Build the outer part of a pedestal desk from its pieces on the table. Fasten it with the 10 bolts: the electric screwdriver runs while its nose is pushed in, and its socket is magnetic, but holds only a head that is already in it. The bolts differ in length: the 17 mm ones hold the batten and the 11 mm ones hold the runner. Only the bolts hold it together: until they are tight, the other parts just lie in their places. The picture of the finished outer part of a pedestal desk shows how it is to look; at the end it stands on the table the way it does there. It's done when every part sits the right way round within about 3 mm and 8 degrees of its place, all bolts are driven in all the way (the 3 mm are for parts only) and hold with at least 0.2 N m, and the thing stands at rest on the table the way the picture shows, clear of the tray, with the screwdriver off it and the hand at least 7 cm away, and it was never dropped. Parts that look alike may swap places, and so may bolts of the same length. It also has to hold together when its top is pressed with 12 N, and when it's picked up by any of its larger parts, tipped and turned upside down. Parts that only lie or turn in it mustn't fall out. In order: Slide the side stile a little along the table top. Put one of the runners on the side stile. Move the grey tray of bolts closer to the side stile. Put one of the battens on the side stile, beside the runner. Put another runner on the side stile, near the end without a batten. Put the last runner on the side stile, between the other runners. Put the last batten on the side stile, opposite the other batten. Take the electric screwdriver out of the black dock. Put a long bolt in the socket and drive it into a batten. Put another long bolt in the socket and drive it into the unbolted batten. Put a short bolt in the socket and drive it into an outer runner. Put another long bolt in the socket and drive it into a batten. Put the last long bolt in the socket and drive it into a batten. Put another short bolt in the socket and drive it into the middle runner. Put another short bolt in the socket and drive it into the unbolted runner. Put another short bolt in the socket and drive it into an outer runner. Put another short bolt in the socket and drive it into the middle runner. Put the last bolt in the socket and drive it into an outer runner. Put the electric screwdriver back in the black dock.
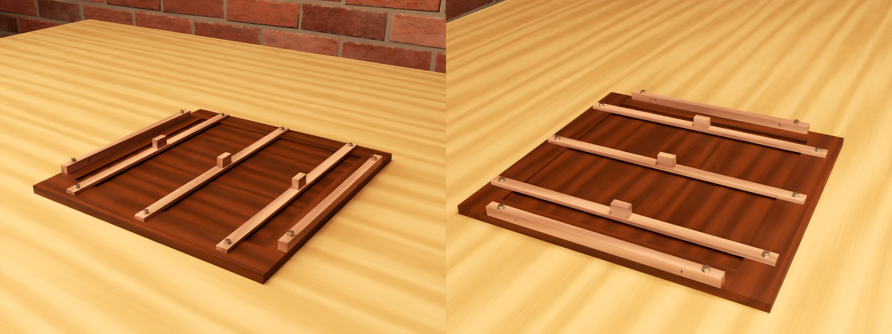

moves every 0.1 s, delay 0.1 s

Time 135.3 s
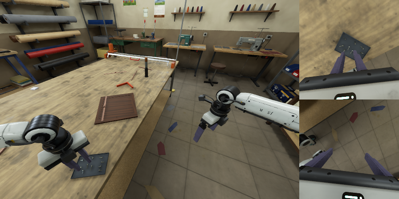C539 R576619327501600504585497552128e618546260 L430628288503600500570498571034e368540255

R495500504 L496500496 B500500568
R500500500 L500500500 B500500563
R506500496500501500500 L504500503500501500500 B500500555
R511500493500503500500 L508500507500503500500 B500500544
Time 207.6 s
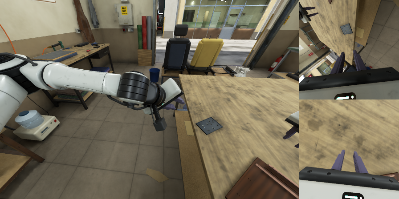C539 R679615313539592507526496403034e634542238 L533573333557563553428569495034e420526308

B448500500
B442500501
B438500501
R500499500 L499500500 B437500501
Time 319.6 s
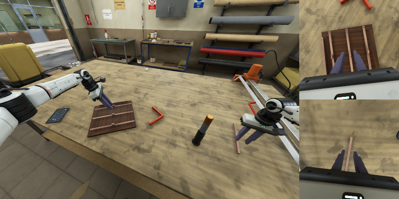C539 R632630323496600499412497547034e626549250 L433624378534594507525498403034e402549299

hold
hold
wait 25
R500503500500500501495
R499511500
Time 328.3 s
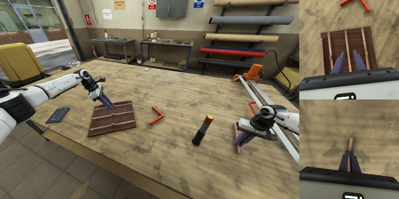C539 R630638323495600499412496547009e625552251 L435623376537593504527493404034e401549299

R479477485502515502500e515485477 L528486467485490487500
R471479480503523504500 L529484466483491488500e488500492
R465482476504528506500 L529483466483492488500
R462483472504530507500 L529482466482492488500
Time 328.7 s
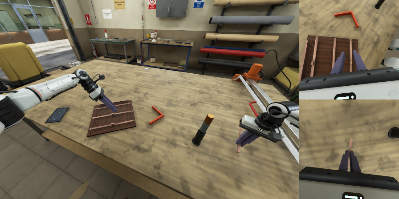C539 R622627316494600505425492566009e632545240 L448615362553584492537468413034e396548295

R460484472503530507500 L528483465481492488500
R459484474503530508500e507492473 L527483466481493489500
R456484477503530509500 L524485470483494491500
R453485480502530510500 L519487476486496493500
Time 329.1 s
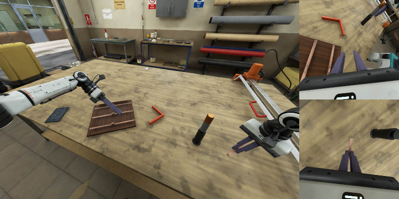C539 R607620306489598514458483589009e636542226 L460608348567571479539443428034e391549291

R451487484501530510500 L512493485491498495500
R451489488501530510500 L505497495496499498500
R451489492501529511500
R451489496501529512500 L500500500
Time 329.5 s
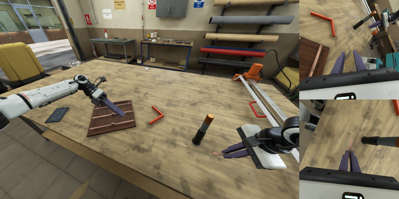C539 R584613297484596525511477597009e637542222 L467603339574561472537427442034e390550289

R451490500501529512500
R449490504500529513500
R448491506500529514500e489505536
R447492507500528514500 Le500501499
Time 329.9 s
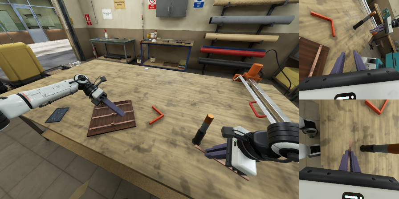C539 R562609296480592534555482582009e635544232 L467603339574561472537427442034e390550289

R448492509499527514500e480512542
R450493512498528515500
R453495514498528516500
R455495517499527516500
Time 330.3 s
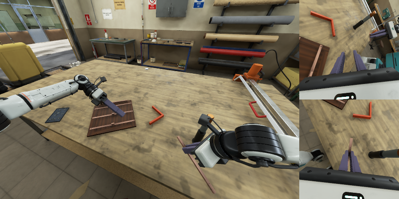C539 R540606300477588541586499551009e626549251 L467603339574561472537427442034e390551289

R456497520498527517500
R457498524498526518500
R459500529497525518500
R460502534497525518500e466521518
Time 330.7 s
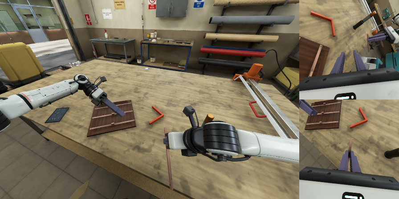C539 R520604308474583548596523512009e612558265 L467603339574561472537427442034e390551289

R463503538497525519500
R467505541497524519500
R470507543496524520500
R470507544496523520500 L500500500
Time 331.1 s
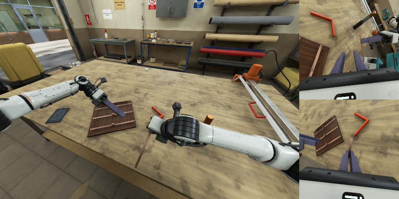C539 R504608324470579554584549475009e596570272 L467604339574561472537427442034e390551289

R474507539497520518500
R480505531498516515500e477512502
R489503521499510510500
R497501510499504504500
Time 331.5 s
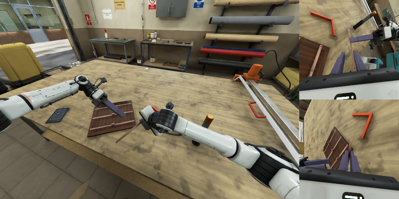C539 R492611340467574559556565449009e583578273 L467604339574561472537427442034e390551289

R501501502500501501500
R501500500
hold
hold
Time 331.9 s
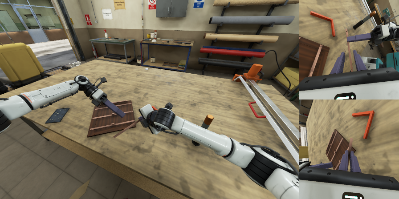C539 R491611343466573560551567447009e581579273 L467604339574561472537427442034e390551289

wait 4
L501501500500500500503
L506505498
L511509496500500500494
L514512494
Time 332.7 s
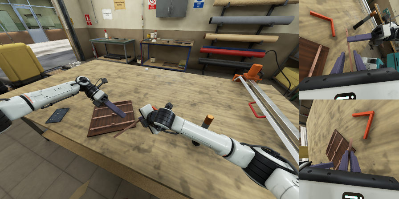C539 R491611343466573560552567447009e581578273 L469606338574561472537427442034e390551289

L515513494500500500493
L514511494
L512510495
L510509496
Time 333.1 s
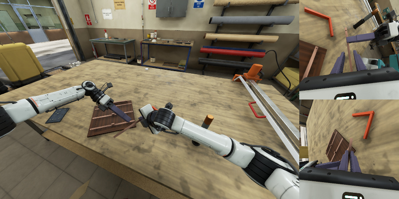C539 R491611343466573560552567447009e581578273 L475610336574561471537427442034e391554290

L509507497
L507506498
L506505497
L504503498
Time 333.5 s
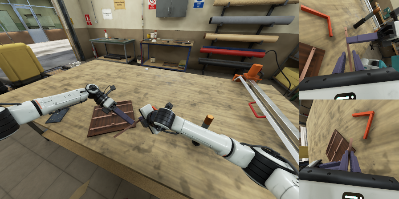C539 R491611343466573560552567447009e581578273 L479614334574561471537427442027e392555290

L502502499500500500503
L501501500
hold
L500500500500500500473
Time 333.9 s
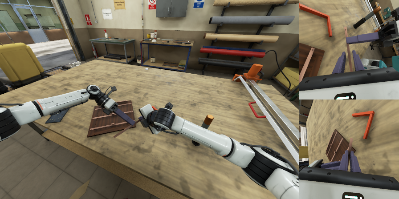C539 R491611343466573560552567447009e581578273 L480615334574561471537427442027e392556290

hold
hold
hold
hold
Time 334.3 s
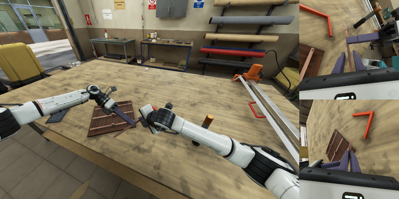C539 R491611343466573560552567447009e581578273 L480615334574561471537427442022e392556290

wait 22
R500500500500500500522
hold
hold
hold
hold
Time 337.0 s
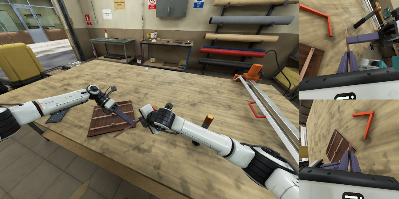C539 R491611343466573560552567447012e581578273 L480615334574561471537427442008e392556290

hold
hold
R503494496
R508485490
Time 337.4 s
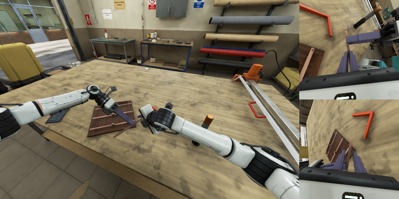C539 R491611342466573560552567447031e581578273 L480615334574561471537427442008e392556290

R510479486
R510479484500500500505
R513481487498499498500 L493503502504501502500
R517482493496498495506 L483508504511503505500
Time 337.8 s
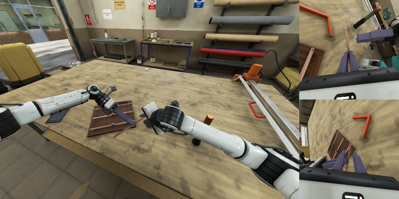C539 R495603337466573560552567447031e586577273 L480615334574561471537427442008e392556290

R523479496495496492500 L472512507517506509500
R530473494493494490510 L464515509521508512500
R536470493492494489500 L460517509523510514500
R538470493491493489504 L460518509523511515500
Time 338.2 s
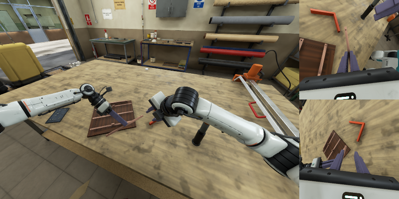C539 R507591334472582551563555446041e591567275 L466622338561577484539453421008e387553286

R541472494491493490500 L460518509522512515500
R542474494491494491504 L460518509521512516500
R542476494491494491500 L467519507516510514500
R542478494491493490504 L478521505509507510500
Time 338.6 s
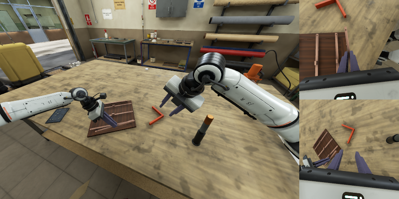C539 R525578332481591537576538447049e598555276 L447630342540592503530491405008e380549279

R544481494490492490500e515467496 L488521503504503505500
R545483494490492491504e518459492 L495517501e501502501
R546486493490493491500e517459488 L498510500
R547490493490493491504e515462487 Le501498501
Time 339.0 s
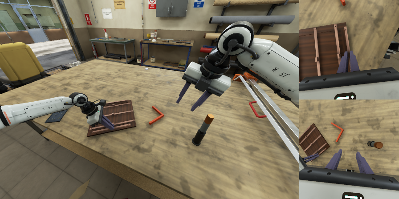C539 R542569330489597524585521452057e605539274 L442637343534594507526498403008e380550278

R548498494490493492500e513473487 L501503499
R547501495491493493500e510482488
R541503495492494494500e508485490
R533506495493495496500e506490492
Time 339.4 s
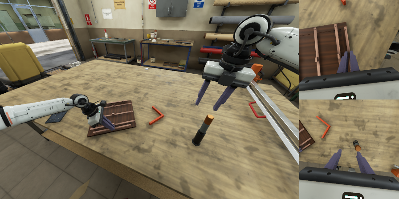C539 R565568327501600507592502461061e611527268 L442639344534594507526498403008e380550279

R520505497496497497500
R507503499499499498505
R501500500
hold
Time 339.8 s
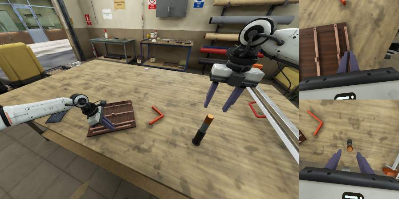C539 R572570326504600502594497465061e613524266 L442639344534594507526498403008e380550278

R500500500
hold
R500500500500500500497
hold
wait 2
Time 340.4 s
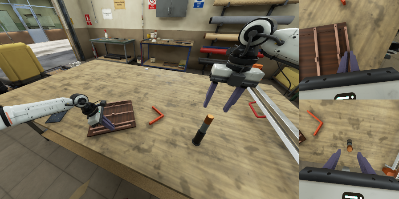C539 R572569326504600502594497465066e613524266 L442639344534594507526498403008e380550278

hold
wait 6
L500501500
L499503500
L499505501
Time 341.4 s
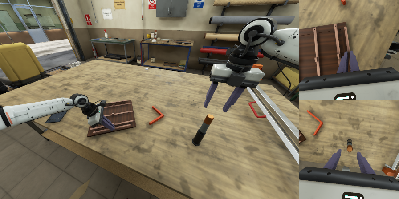C539 R572570326504600502594497465063e613524266 L442639344534594507526498403008e380550279

L500507501
L500507500
L500504500
L500502500
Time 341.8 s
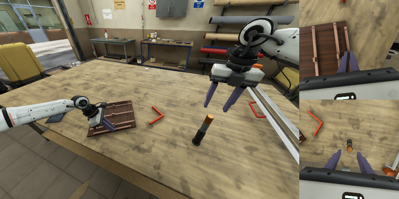C539 R572570326504600502594497465063e613524266 L442642344534594507526498403008e381551279

L500502500
L500503499
L500503499
L500503499500500500500
hold
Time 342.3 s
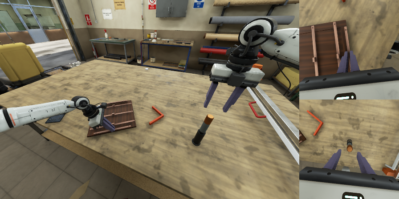C539 R572570326504600502594497465063e613524266 L442642344534594507526498403008e381552279

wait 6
L500503499500500500514
hold
hold
hold
hold
hold
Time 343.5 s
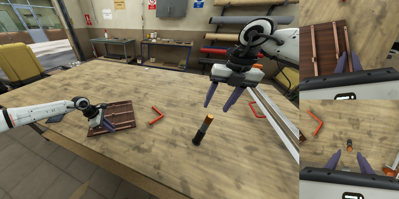C539 R572570326504600502594497465063e613524266 L442643343534594507526498403022e381552279

L500496500
L500489500
L500481501500500500506
L500474501
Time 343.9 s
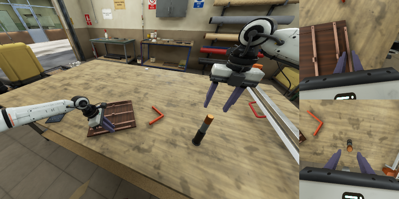C539 R572569326504600502594497465063e613524266 L442641343534594507526498403022e380551278

L500470500500500500512
L499467500
L499471500
L499485500
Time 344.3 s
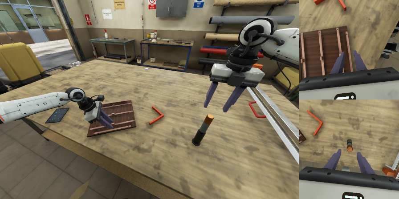C539 R572569326504600502594497465063e613524266 L442628344534594508526499403034e378547277

hold
hold
hold
hold
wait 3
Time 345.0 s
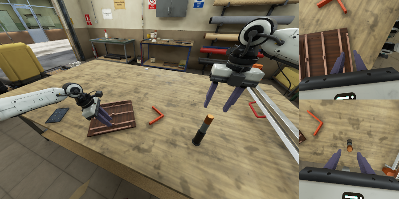C539 R572569326504600502594497465063e613524266 L442624344534594507526498403034e378546276

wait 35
R500501500
R500512500
R501526500
R501522500
R500508500
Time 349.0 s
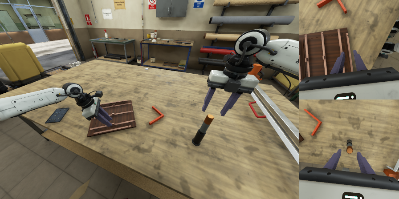C539 R572577326504600502594497465063e613527266 L442624344534594507526498403034e378546276

hold
hold
R500500500
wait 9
R500503500500500500494
R501507500
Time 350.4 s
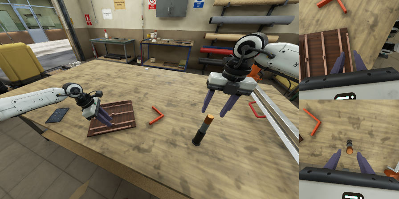C539 R572577326504600502594497465063e614528266 L442624344534594507526498403034e378546276

R502513500500500500488
R501518500
R500524500
R500529500
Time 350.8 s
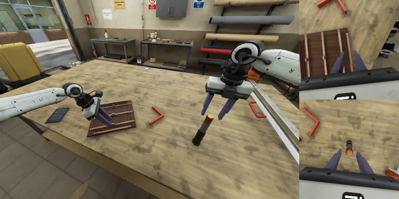C539 R572583326504600502594497465050e615531265 L442624344534594507526498403034e378546276

R500533500
R500533500
R500529500
R501522501e501506499
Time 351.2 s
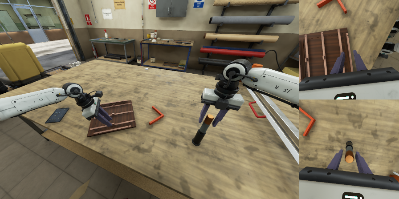C539 R572597326504600502594497465051e615537265 L442624344534594507526498403034e378546276

R501516500
R501511500
R500507500
hold
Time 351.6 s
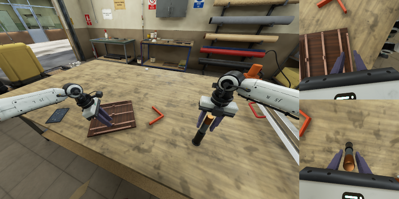C539 R573605326504600502594497465051e616540265 L442625344534594507526498403034e378546276

hold
R500500500500500500460
R500500500500500500460
R500500500500500500460
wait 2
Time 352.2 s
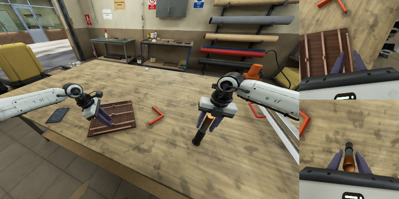C539 R573606326504600502594497465051e616540265 L442625344534594507526498403034e378546276

R500500500500500500469
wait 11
R500498500
R500494500
R500488500
